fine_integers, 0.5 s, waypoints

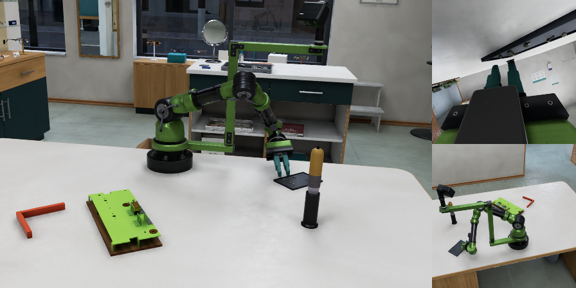R 68 418 38, 84 21 -50, -16 98 13, 18. Camera 1586 345 612, -95 -10 -31, -12 99 4
6784,41774,3822,-898,20989,2372,1787

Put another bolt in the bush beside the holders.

6726,41699,2072,-635,20982,2224,1110
